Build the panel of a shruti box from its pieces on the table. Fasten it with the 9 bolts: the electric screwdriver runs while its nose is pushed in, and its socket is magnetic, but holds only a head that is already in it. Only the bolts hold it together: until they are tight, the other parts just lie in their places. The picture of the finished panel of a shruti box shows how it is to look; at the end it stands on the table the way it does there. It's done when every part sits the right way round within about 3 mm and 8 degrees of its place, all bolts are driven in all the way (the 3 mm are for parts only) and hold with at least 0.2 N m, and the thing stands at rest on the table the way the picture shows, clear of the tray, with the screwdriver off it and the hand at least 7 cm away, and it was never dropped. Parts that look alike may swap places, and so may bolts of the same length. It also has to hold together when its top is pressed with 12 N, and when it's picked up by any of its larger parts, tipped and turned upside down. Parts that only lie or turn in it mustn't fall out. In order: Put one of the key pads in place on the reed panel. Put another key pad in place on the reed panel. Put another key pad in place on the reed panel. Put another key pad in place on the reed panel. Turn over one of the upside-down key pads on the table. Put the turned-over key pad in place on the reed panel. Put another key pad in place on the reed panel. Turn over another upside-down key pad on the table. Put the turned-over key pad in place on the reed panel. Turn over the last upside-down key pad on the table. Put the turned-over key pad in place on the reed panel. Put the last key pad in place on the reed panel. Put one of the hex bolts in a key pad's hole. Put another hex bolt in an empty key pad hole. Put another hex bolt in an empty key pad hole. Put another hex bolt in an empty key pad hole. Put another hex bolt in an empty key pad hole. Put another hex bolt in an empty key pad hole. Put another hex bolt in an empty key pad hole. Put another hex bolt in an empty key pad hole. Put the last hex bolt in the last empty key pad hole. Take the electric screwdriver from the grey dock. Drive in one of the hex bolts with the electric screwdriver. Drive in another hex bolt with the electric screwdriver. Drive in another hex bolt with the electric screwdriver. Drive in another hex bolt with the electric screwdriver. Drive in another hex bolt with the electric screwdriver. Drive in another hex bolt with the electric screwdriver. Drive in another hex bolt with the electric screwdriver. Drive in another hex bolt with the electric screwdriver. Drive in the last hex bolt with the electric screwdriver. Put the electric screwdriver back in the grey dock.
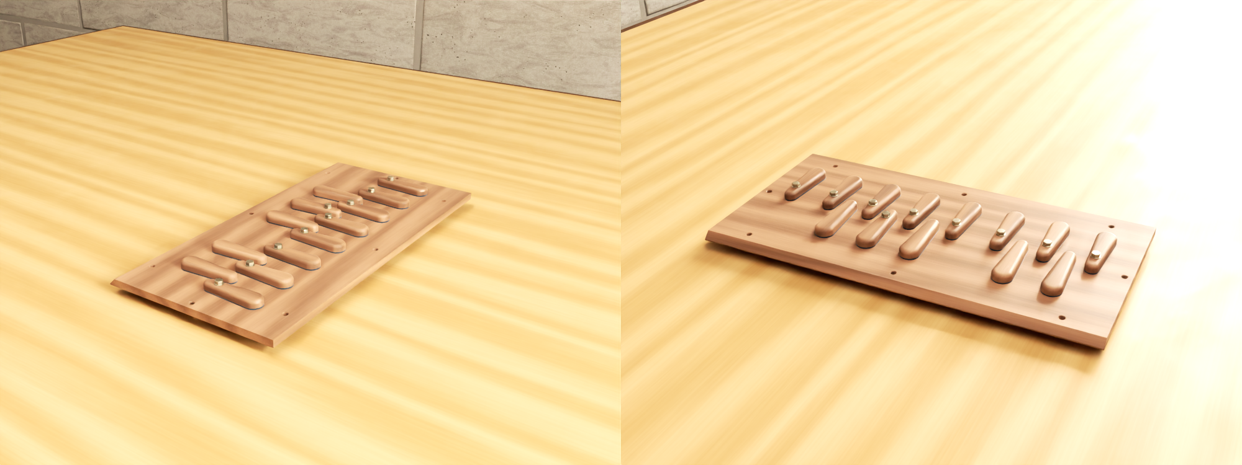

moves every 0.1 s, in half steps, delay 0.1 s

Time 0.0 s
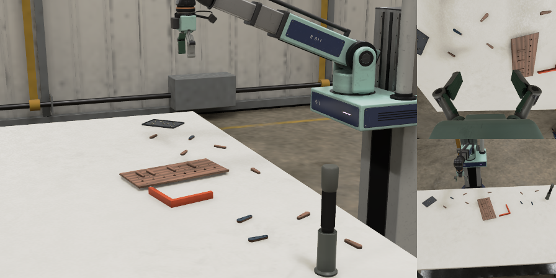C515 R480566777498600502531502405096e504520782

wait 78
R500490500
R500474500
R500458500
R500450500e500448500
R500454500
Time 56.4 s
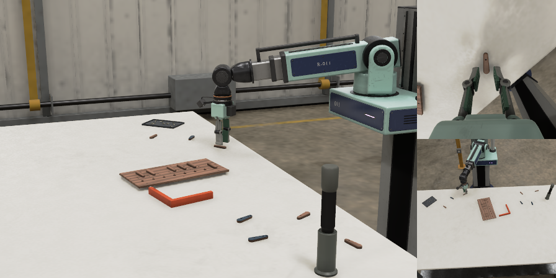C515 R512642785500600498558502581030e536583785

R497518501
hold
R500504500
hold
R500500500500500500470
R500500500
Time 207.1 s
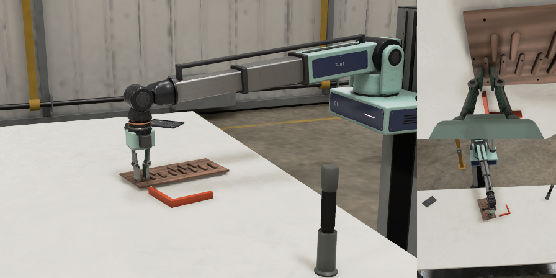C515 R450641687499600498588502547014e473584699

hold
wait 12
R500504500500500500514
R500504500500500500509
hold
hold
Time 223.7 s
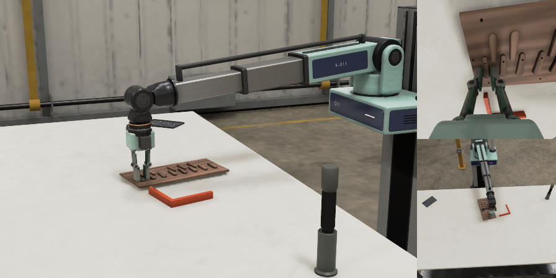C515 R450642687499600498590502543022e473584699

hold
hold
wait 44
R500488500
R499474502500500500489
R500452515500502500500
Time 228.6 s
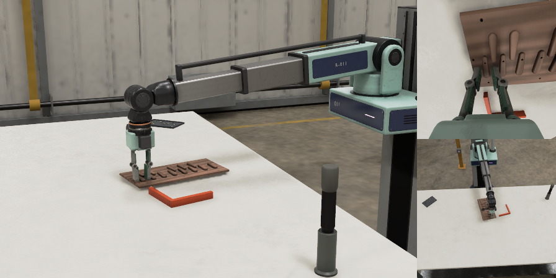C515 R450640687499600498590502543023e473582699

R499438537500506500500
R499444569500510500500
R497462599500516500500
R496480620500518500500
R498492632500520500500
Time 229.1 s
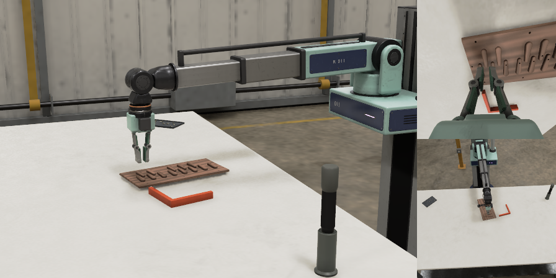C515 R449630702499600498594502535012e473573713

R498496632500520500500
R498496632500520500500
R496494631502520501500
R497494634503518499500
R497496634503518499500
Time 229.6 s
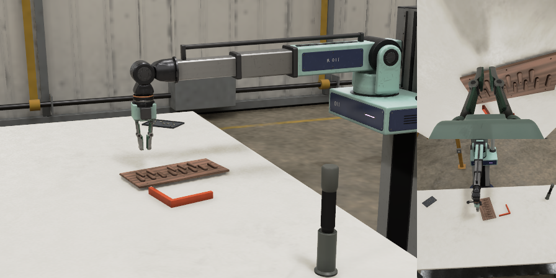C515 R449629731498600498598502521012e473572738

R497498634500520500500
R497498634500520500500
R497496634500520500500
R497494634502520501500
R499494634502520501500
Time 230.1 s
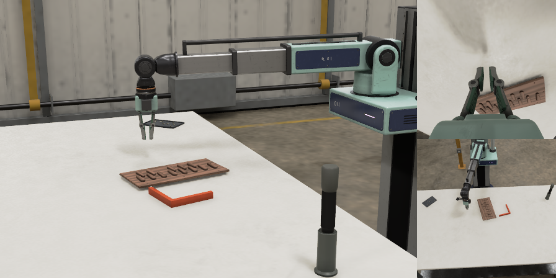C515 R448628761498600498600502506012e473572764

R500494633502520501500
R498494632500520500500
R497494629500520500500
R496494631500520500500
R496496631501518498500
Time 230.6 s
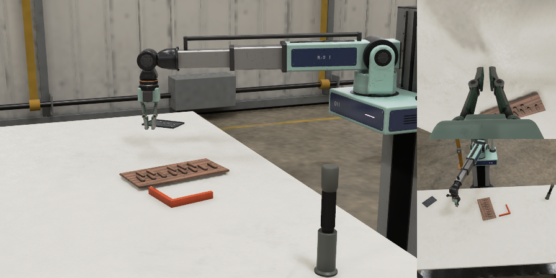C515 R447627789498600498600502491012e473571789

R496498631503518499500
R496496631502520501500
R497494634502520501500
R497494634500520500500
R497494634500520500500
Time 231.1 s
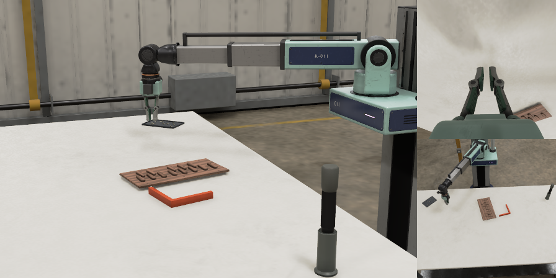C515 R446626819498600499597502476012e472570814

R498494632500520500500
R498494632500520500500
R498496632501520498500
R496498631503520499500
R497498625502518501500
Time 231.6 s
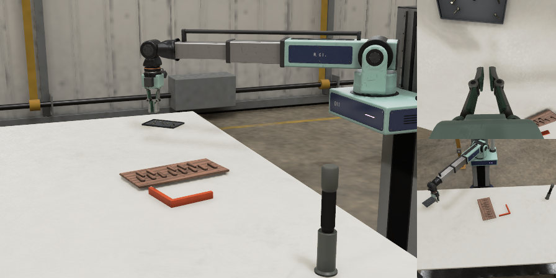C515 R446625847498600499592501462012e470569840

R498498612502516501500
R498498591500514500500
R500498565
R499498539500506500500
hold
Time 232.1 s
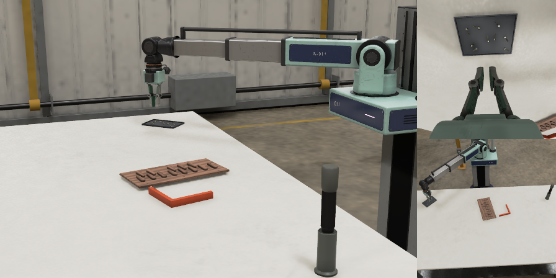C515 R445624866498600499589502454012e469568857

hold
R500500500
hold
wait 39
R500490500
R502476501500502500500
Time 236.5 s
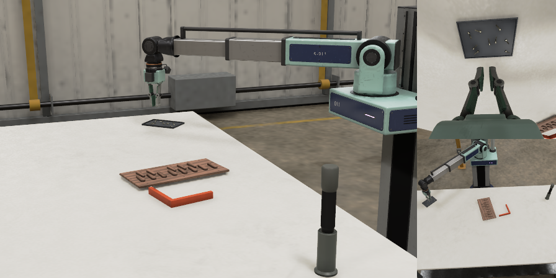C515 R445624867498600499588502453012e469568857

R506470502500522500500
R513474506500550500500
R518484508500576500500
R524494510501594498500
R526500511502602496500
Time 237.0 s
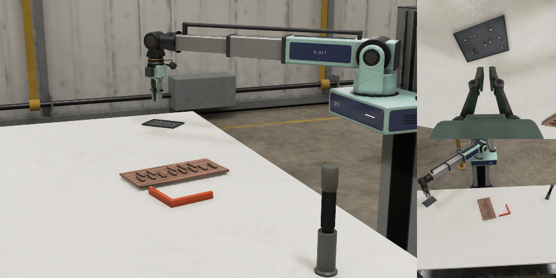C515 R448619868498600501564502423012e472564858

R526506511503604493500
R527508509505604489500
R527512509503604484500
R527516509501604478500
R527522509497604472500
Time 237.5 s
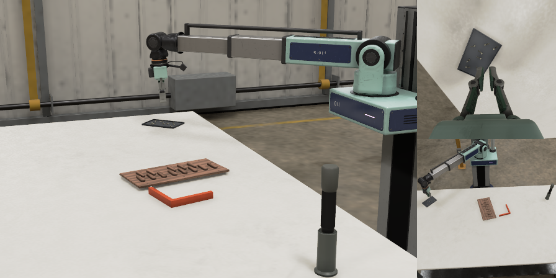C515 R454621871508600501491502400012e472566860

R527526507490600467500
R526530505483598464500
R526534505476596464500
R524536504468594462500
R523538503462592466500
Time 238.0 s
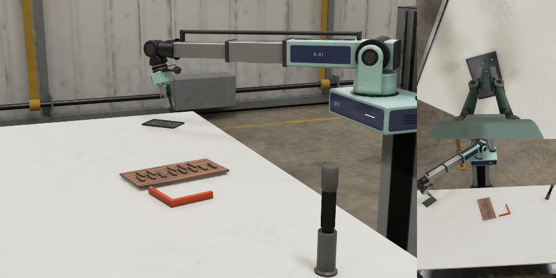C515 R460628873525593475426502432012e468575875

R520538504457590473500
R516542503462576482500
R512552503471554487500
R506550502483532495500
R502540501
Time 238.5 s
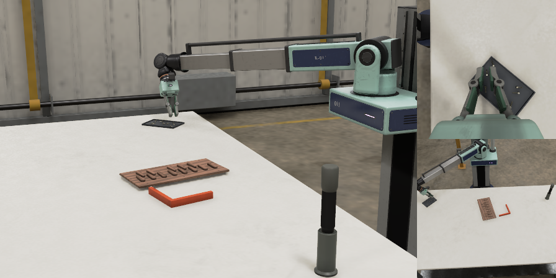C515 R464639874517580442403503476012e476592892

R502522501
hold
R500504500500500500500
hold
hold
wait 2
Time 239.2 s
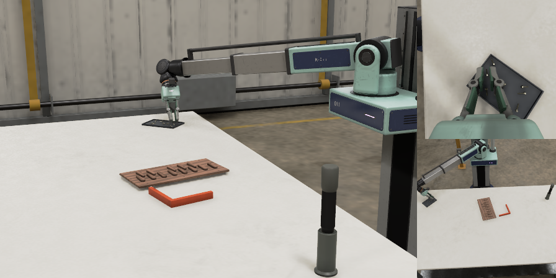C515 R464642874515579441402503479012e477594893

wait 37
R500502500500496500500
R498506499498490499500
R497510497498484499500
R496514498
R498514499
R500514500
